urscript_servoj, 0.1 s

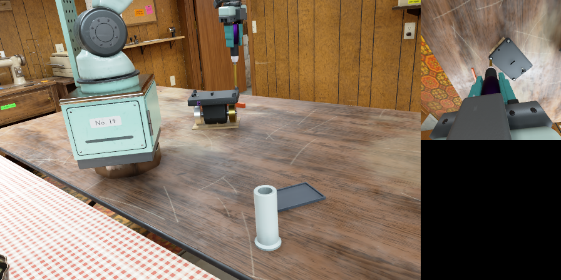R joints -25 34 24 95 -13 54 99, 371 316 285, -3 4 -100, -73 -68 0, 35. Camera 243 -975 408, 0 94 -35, 99 -4 -10
servoj([-0.4390, 0.5895, 0.4129, 1.6529, -0.2183, 0.9473, 1.7357])
rq_move(160)

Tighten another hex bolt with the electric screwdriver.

servoj([-0.4149, 0.6079, 0.4236, 1.6396, -0.1969, 0.9584, 1.7056])
rq_move(255)
